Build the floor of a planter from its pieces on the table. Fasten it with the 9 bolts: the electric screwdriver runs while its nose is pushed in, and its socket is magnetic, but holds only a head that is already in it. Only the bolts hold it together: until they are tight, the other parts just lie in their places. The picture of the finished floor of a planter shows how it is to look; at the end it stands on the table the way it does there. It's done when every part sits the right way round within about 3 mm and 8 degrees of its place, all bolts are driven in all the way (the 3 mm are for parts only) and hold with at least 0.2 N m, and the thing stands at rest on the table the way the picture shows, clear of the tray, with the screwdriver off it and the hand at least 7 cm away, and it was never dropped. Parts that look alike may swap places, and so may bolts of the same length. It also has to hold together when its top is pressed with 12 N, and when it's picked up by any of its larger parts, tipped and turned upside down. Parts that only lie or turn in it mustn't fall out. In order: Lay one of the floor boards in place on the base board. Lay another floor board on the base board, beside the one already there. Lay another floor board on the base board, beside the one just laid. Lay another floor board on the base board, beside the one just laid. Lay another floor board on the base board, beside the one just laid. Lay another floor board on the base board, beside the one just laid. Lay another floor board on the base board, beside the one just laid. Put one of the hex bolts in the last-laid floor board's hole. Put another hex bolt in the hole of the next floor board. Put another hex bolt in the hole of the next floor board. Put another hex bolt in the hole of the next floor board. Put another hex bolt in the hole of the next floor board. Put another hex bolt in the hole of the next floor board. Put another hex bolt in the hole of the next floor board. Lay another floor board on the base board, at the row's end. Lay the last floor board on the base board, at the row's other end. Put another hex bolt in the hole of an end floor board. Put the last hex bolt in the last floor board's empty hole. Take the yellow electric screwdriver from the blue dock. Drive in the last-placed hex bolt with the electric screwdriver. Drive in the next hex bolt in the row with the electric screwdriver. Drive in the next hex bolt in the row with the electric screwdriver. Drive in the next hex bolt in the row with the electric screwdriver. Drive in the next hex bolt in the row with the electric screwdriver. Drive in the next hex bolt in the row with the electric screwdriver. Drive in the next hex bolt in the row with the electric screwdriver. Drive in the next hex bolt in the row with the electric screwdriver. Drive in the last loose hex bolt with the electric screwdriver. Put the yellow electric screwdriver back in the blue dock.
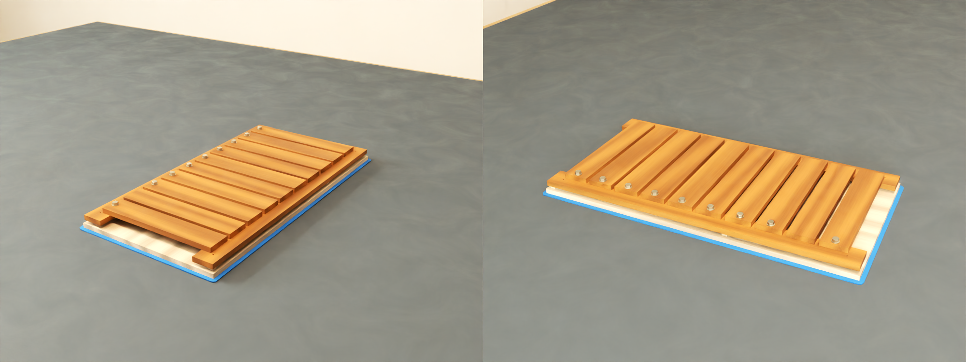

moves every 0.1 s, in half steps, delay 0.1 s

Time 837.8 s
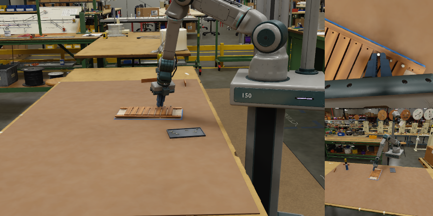C517 R494631698483594531590502543006e526497647

hold
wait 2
R502500500
R502502500
R500502500
R500502500
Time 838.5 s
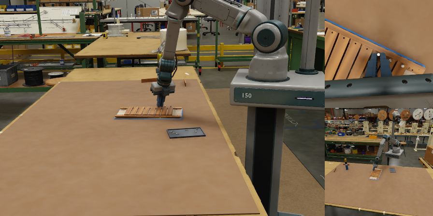C517 R495632698483594531590502543006e526497648

R500502500
R500502500
R500502500
hold
hold
hold
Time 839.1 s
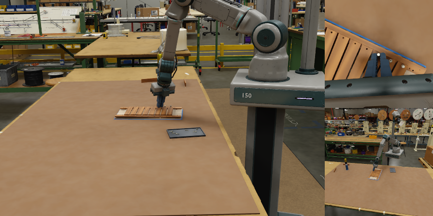C517 R494632698483594531590502543006e526498648

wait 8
R500500500500500500514
R500500500500500500506
hold
hold
hold
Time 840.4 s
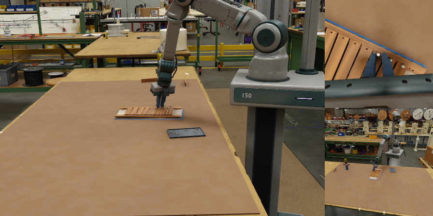C517 R494632698483594531590502543012e526498648

hold
hold
hold
hold
hold
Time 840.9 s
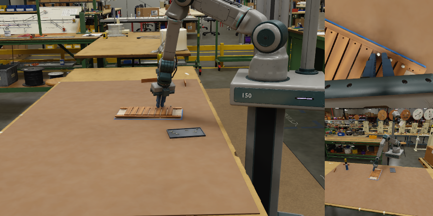C517 R494632698483594531590502543012e526498648

hold
hold
hold
hold
hold
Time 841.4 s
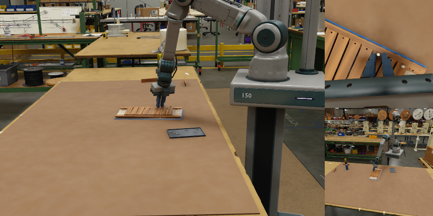C517 R494632698483594531590502543012e526498648

hold
hold
hold
hold
hold
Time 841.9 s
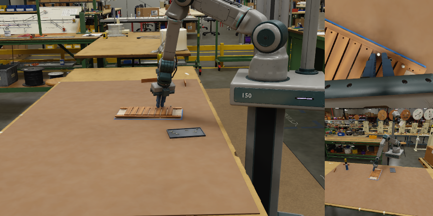C517 R494632698483594531590502543012e526498648

hold
hold
hold
hold
hold
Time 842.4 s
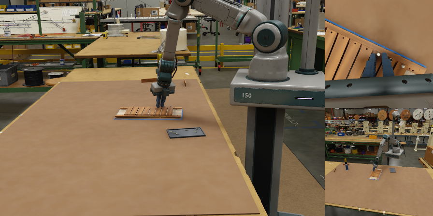C517 R494632698483594531590502543012e526498648

hold
hold
hold
hold
hold
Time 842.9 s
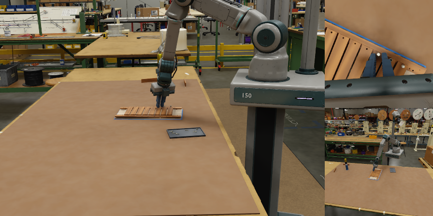C517 R494632698483594531590502543012e526498648

hold
hold
hold
hold
hold
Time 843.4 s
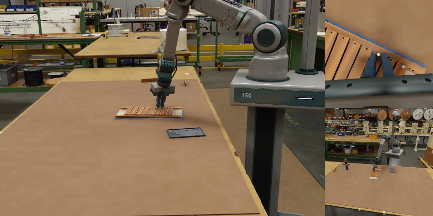C517 R494632698483594531590502543012e526498648

hold
hold
hold
hold
hold
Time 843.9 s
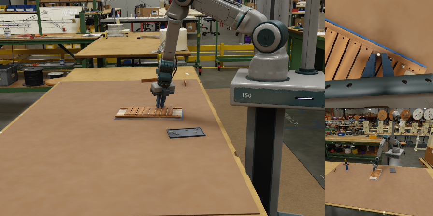C517 R494632698483594531590502543012e526498648

hold
hold
hold
hold
hold
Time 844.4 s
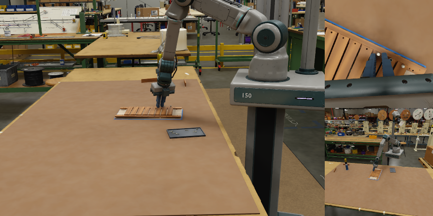C517 R494632698483594531590502543012e526498648

hold
hold
hold
hold
hold
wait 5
